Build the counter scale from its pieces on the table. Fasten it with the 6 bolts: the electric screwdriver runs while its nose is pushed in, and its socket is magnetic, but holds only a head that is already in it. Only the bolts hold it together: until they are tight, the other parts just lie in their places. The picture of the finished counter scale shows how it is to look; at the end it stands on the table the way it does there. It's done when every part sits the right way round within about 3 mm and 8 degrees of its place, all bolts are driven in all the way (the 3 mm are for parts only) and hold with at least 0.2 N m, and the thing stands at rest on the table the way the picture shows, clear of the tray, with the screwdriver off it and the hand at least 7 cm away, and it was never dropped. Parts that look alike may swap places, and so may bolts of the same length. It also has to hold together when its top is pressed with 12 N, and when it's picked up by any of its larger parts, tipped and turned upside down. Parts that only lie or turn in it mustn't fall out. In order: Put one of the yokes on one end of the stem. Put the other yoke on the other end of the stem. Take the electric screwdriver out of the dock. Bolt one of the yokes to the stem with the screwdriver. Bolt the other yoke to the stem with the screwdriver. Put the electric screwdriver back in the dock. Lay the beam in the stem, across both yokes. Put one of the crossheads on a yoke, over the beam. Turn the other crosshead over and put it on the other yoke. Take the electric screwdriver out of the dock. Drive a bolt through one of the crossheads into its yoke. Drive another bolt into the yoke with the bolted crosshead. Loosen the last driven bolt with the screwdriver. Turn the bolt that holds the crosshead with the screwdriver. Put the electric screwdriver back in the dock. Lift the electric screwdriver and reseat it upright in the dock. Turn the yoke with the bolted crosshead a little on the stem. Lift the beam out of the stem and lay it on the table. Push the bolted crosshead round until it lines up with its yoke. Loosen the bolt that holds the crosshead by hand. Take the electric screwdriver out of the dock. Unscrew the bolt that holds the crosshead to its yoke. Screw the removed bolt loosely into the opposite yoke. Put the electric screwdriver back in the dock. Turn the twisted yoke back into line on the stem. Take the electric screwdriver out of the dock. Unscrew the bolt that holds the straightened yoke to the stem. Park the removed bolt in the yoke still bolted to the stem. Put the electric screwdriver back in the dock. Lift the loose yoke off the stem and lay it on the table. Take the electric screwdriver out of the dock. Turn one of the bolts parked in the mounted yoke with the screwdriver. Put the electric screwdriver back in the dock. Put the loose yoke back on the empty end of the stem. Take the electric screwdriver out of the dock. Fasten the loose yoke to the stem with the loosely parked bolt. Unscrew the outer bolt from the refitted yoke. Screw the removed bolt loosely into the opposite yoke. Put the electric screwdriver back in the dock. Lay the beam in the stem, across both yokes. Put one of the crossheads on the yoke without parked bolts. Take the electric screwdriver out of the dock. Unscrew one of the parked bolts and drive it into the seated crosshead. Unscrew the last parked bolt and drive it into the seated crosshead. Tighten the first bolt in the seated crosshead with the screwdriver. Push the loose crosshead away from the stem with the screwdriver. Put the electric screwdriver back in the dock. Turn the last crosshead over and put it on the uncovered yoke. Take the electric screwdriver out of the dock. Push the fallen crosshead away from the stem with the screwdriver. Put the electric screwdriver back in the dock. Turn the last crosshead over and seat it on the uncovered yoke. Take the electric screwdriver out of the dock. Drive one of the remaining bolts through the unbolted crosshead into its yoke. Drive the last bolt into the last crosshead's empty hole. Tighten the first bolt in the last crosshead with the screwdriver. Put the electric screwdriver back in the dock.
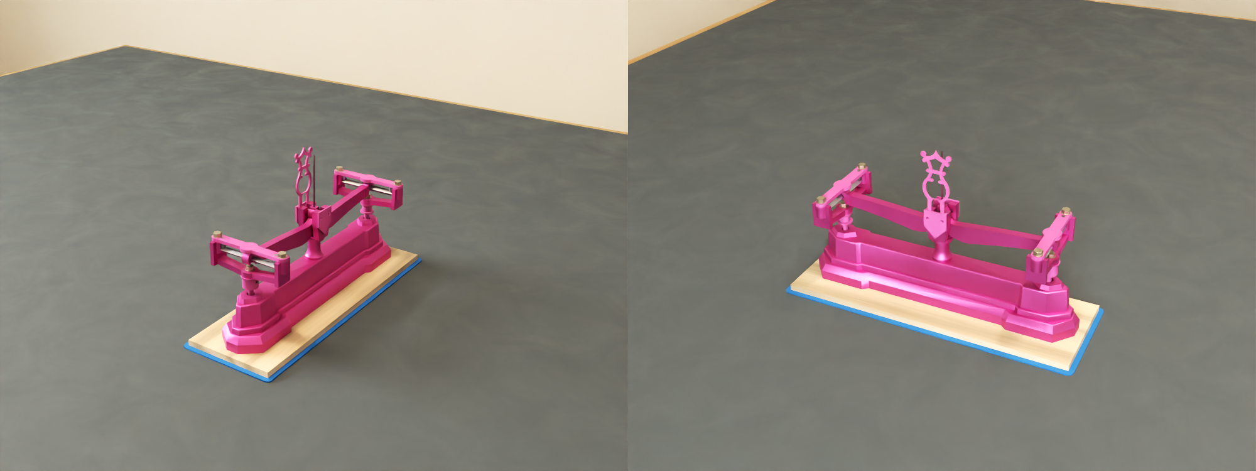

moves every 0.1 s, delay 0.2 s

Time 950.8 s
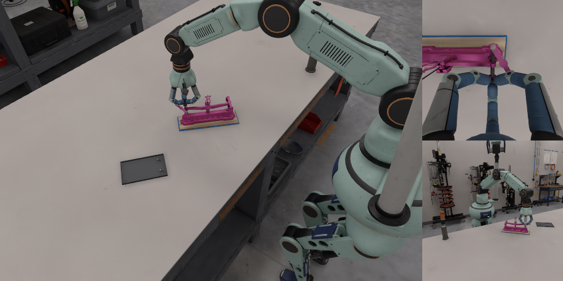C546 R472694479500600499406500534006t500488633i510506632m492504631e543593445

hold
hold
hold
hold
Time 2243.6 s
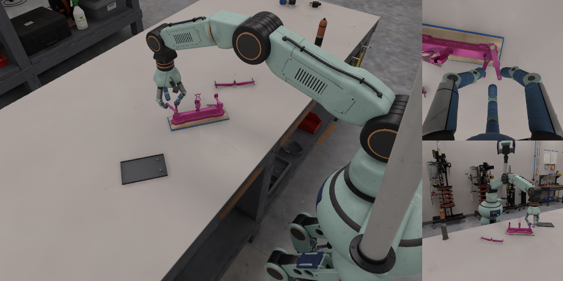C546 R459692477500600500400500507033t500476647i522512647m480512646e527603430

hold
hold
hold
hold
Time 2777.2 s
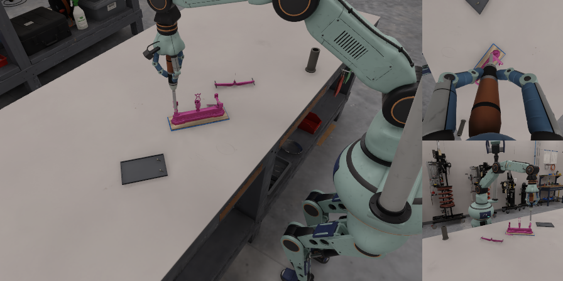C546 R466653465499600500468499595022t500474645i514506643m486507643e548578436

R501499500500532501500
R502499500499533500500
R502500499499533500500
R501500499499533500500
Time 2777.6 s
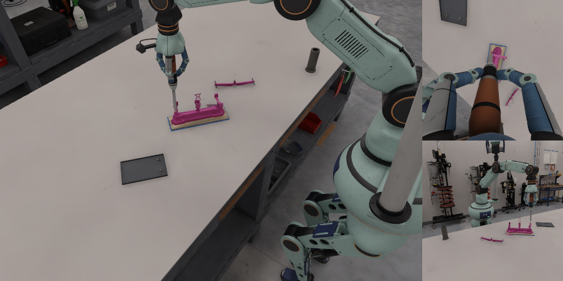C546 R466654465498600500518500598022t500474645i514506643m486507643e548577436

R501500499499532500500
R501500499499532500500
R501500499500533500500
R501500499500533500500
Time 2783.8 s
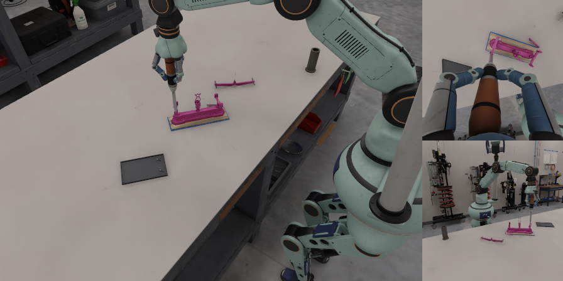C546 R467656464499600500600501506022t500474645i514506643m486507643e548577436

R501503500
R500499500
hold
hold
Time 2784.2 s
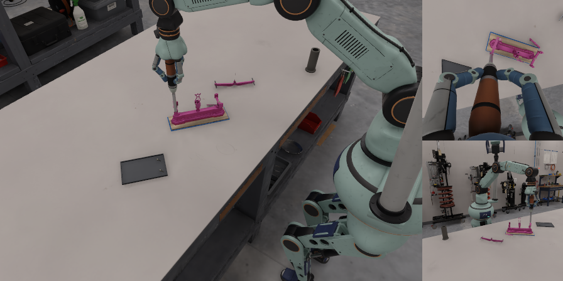C546 R467657464499600500600501506022t500474645i514506643m486506643e548577436

hold
hold
hold
hold
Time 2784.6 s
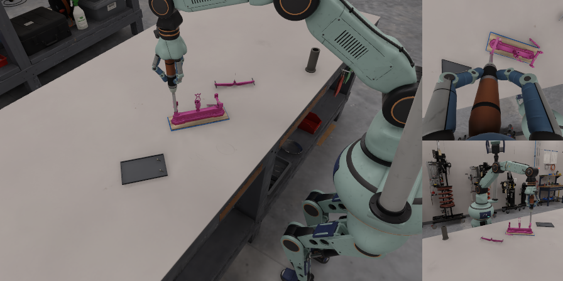C546 R467657464499600500600501506022t500474645i514506643m486507643e548578436

hold
hold
hold
hold
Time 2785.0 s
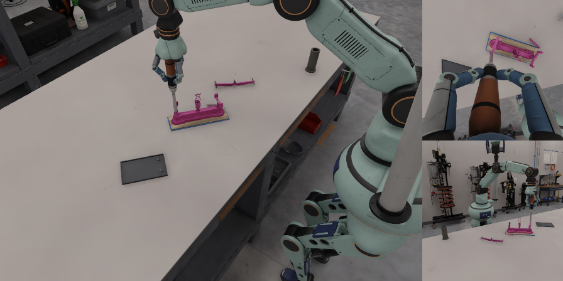C546 R467657464499600500600501506022t500474645i514506643m486507643e548578436

hold
hold
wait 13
R500499500500494500500
R500500501500486500500
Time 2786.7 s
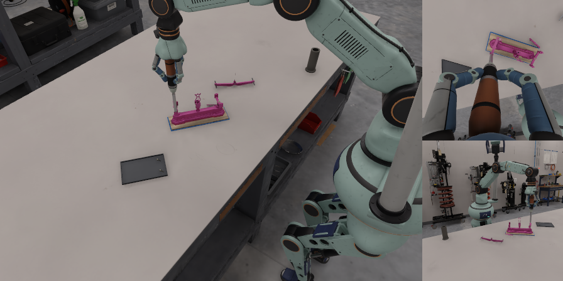C546 R467657464499600500600501506022t500474645i514506643m486507643e548578436

R500500502500474500500
R500500502500462500500
R499499502500457501500
R499498502500456501500
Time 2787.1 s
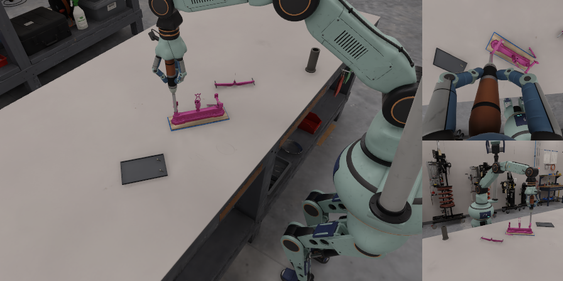C546 R467657465499600500590501543022t500474645i514506643m486506643e548578436

R499498501500456500500
R499498501500455500500
R498498501500456500500
R498498500500456500500
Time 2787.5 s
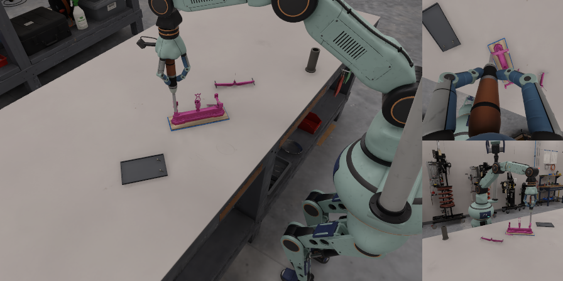C546 R466657466499600499543501590022t500474645i514506643m486507643e547579437

R498498500500456500500
R498498500500456500500t500531482
R498498499500456500500
R498498499500456500500t500530483
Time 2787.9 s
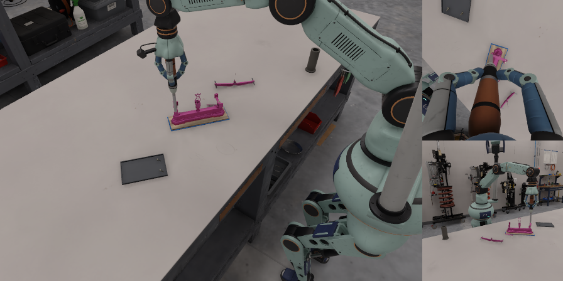C546 R465657466500600499477501597022t500474645i514506643m486507643e546581437

R498498499500455500500
R499498498500455500500m519481484
R499498498500456500500
R499498498500456500500t500531482
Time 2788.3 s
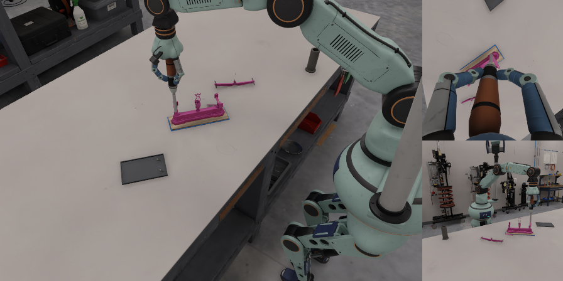C546 R464657466500600499421501561022t500474645i514506643m486507643e545582437

R500499498500455499500
R500499498500456499500t500530483
R500499498500456500500
R501499497500456500500
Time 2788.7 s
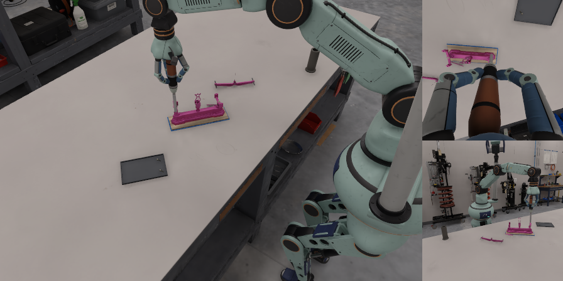C546 R464657465501600500400501498022t500474645i514506643m486507644e545583436

R501499497500456500500
R501499497500455499500
R502499498500456499500
R502499499500456500500
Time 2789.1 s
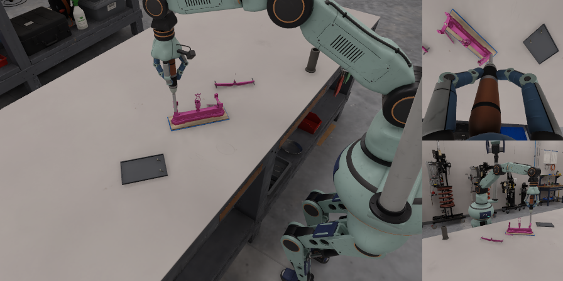C546 R464657464501600500424501435022t500474645i514506643m486506644e545582435

R503499499500456500500
R503499499500456500500
R502499499500455500500
R502499500501456500500
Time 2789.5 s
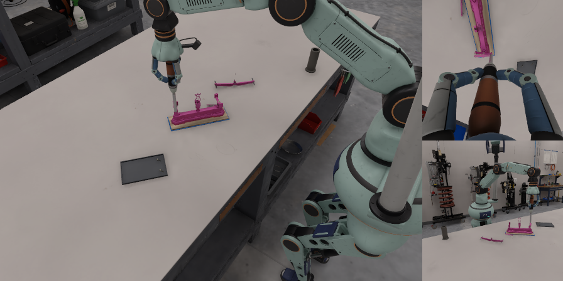C546 R465657463501600501481501402022t500474645i514506643m486506644e546580435

R503499500501463500500
R503499500500474500500
R501499500500485500500
hold
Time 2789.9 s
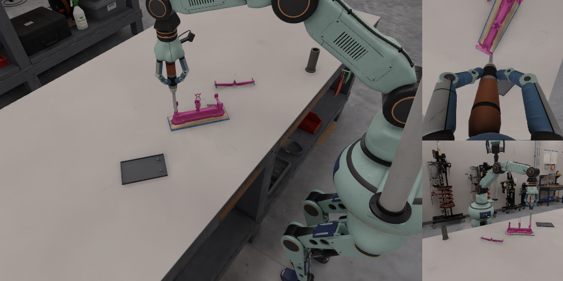C546 R466657463500600501535501406022t500474645i514506643m486506644e547578435

hold
R501499500500500500500
hold
hold
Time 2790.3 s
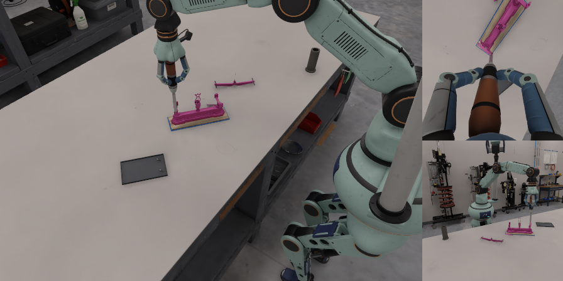C546 R466657463500600501540501408022t500474645i514506643m486506644e547578435

R500499500
hold
hold
hold
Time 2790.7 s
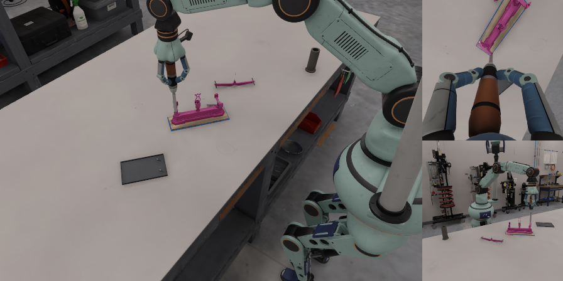C546 R466657463500600501540501408022t500474645i514506643m486506644e547578435

hold
hold
hold
hold
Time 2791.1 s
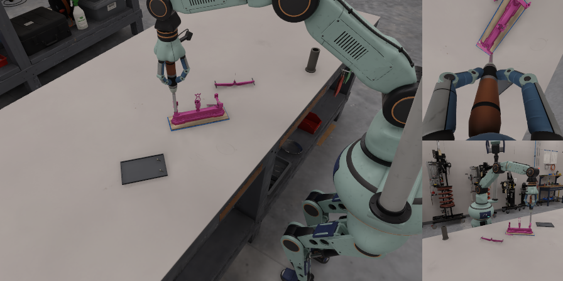C546 R466657463500600501540501408022t500474645i514506643m486506644e547578435

hold
hold
hold
Rm520482484
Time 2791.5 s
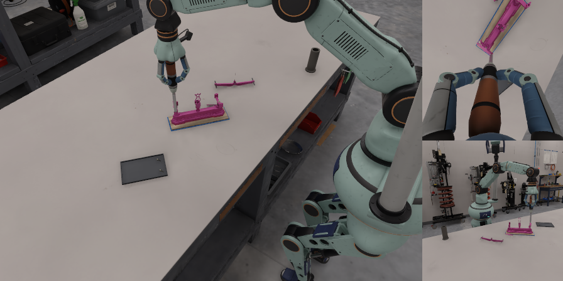C546 R466657463500600501539501408022t500474645i514506643m486506644e547578435

hold
hold
hold
hold
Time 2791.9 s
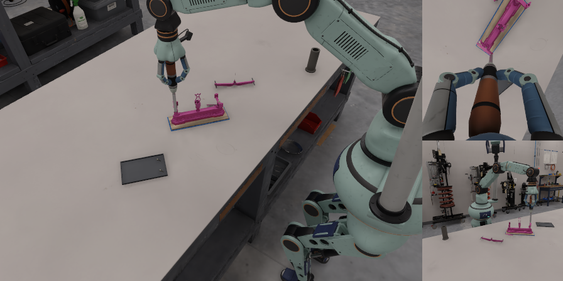C546 R466657463500600501539501408022t500474645i514506643m486506644e547578435

hold
hold
hold
hold
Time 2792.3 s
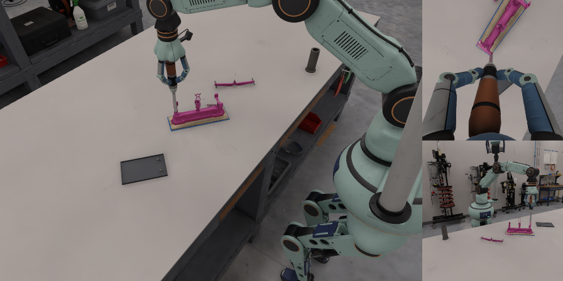C546 R466657463500600501539501408022t500474645i514506643m486506644e547578435

hold
hold
hold
hold
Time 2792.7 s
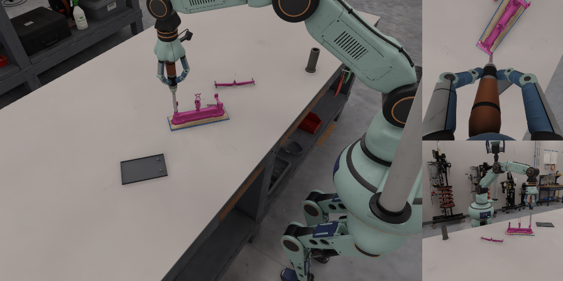C546 R466657463500600501539501408022t500474645i514506643m486506644e547578435

R500498500
R500497500
R500494500m520482483
R500491499i479479481
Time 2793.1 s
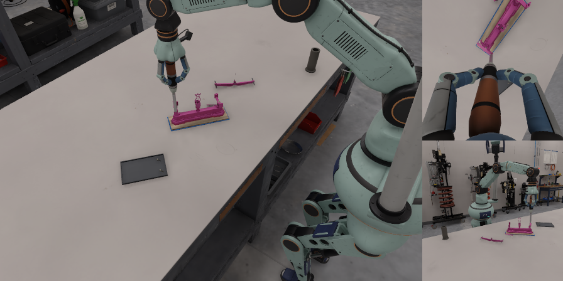C546 R466657463500600501539501408022t500474645i514506643m486506644e547578435

R500490499500503500500
R500490500500507500500
R500490500500514500500
R500492499500520500500
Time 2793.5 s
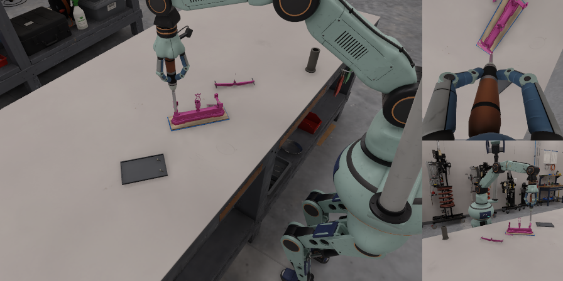C546 R466653463500600501535501406022t500474645i514506643m486506644e548578435

R499496499500526500500
R499498500500530501500
R499500500500532501500
R500500500499533501500
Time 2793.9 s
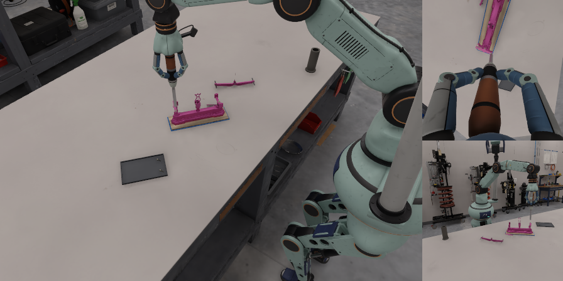C546 R466651463500600501503501400022t500474645i514506643m486506644e548578434

R499500500499533501500
R499500500500533501500
R499500500500533500500
R500500501499533500500
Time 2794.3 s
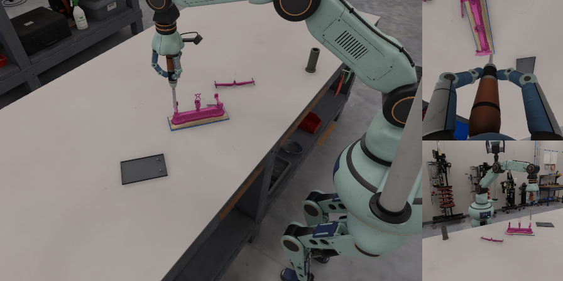C546 R465652463499600501449500414022t500474645i514506643m486506644e548577434

R500500501499532501500
R500500501500533501500
R499499501500533501500
R499500501499533501500
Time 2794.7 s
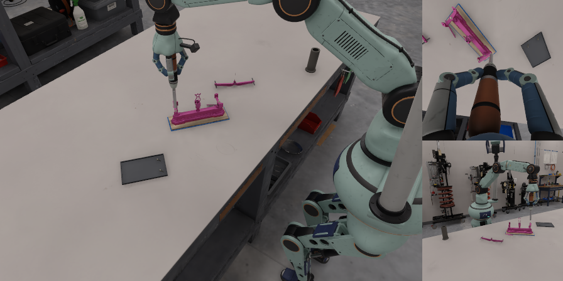C546 R465652463499600501414499449022t500474645i514506643m486506644e548578435

R500500501499533500500
R500500501499532500500
R500500501500532501500
R501500501500533501500
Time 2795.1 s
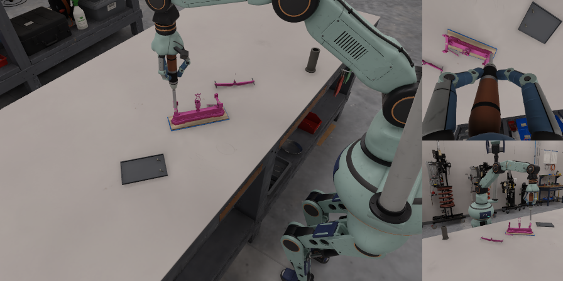C546 R465652464498600501400498497022t500474645i514506643m486506644e547578435

R501499501499533501500
R501500502499533500500
R501500502499532500500
R501500501499532501500
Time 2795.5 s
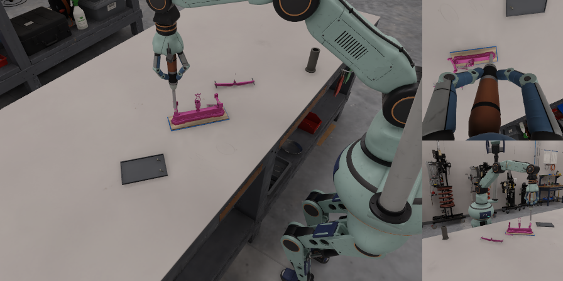C546 R465653464498600501409498540022t500474645i514506643m486506644e548578435

R501499501499533501500
R501499501499533500500
R501500501499532500500
R501500501499533501500
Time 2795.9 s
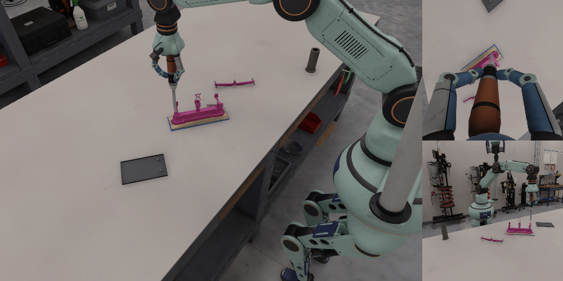C546 R465653465498600501444498583022t500474645i514506643m486506644e548578435

R502500501499533501500
R502500500499533500500
R501500500499533500500
R501500500499533500500
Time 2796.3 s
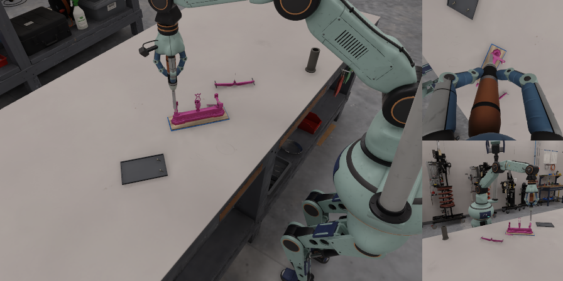C546 R466654465498600501491499600022t500474645i514506643m486506644e548577436

R502500500499533500500
R502499500499532500500
R501499500500532500500
R501500499500533500500
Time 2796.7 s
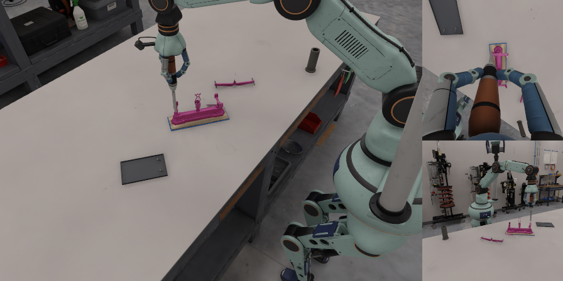C546 R466654465498600500541500591022t500474645i514506643m486506644e548577436

R501500499499533500500
R501500499499533501500
R502500499499532501500
R502499499499532500500
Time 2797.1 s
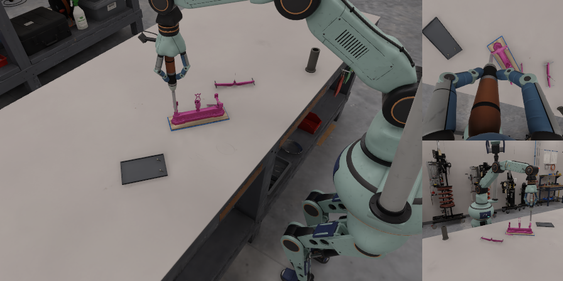C546 R467654465498600501580501560022t500474645i514506643m486506644e549577436

R501500499499530500500
R500501499500526500500
R501500499500520500500
R501499499500513500500
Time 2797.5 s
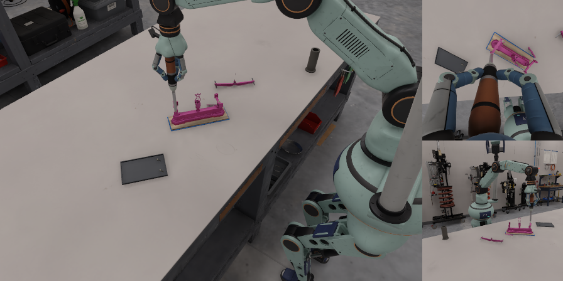C546 R467655465498600500597502523022t500474645i514506643m486506644e549576436

R501498500500507500500
hold
hold
hold
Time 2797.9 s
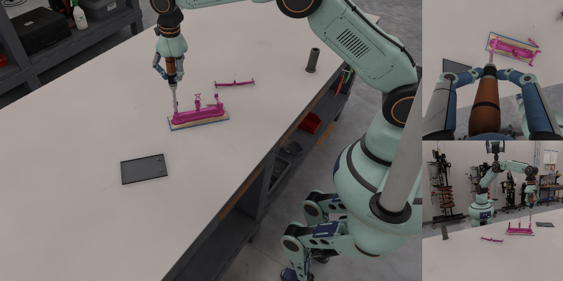C546 R467655464498600501600501506022t500474645i514506643m486506644e549576435

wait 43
Ri479480482
hold
R500500499
R499501499
R499501500
R499502501
R499502501
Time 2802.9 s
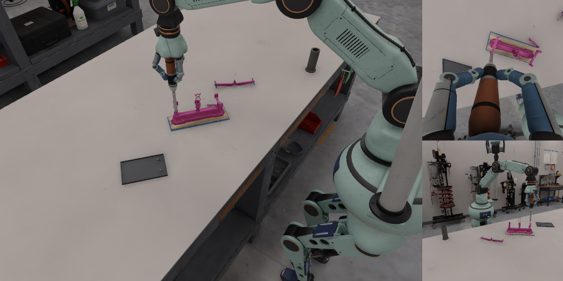C546 R467655464499600501600501506022t500474645i514506643m486506644e549576435

R500503500
R500503500
R500503500
R500499500
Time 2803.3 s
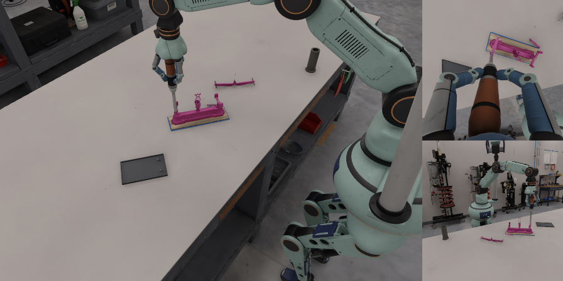C546 R467657464499600501600501506022t500474645i514506643m486506643e548577435

hold
hold
hold
hold
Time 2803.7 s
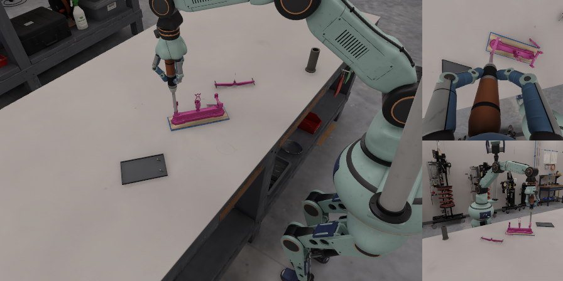C546 R467657464499600501600501506022t500474645i514506643m486506643e548577435

hold
hold
hold
hold
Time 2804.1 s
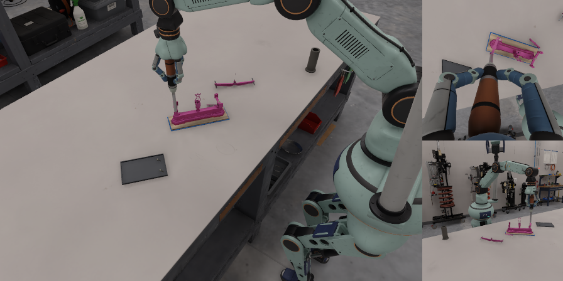C546 R467657464499600501600501506022t500474645i514506643m486506643e548577435

hold
hold
Ri479480481
hold
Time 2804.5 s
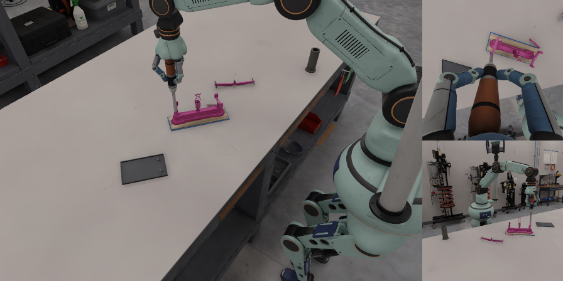C546 R467657464499600501600501506022t500474645i514506643m486506643e548577435

hold
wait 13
R500500501500494500500
R500500501500485500500
R500500501500474500500
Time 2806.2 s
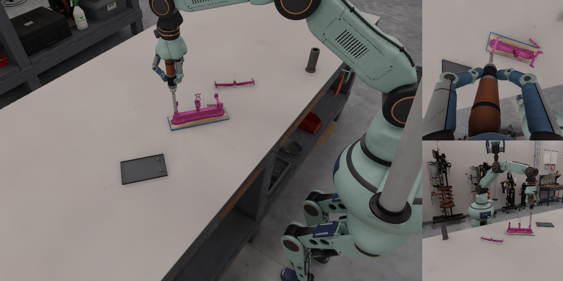C546 R467657464499600501600501507022t500474645i514506643m486506643e548577436

R500500502500463500500
R499500502500457500500
R499501502500456500500
R498501502500455500500
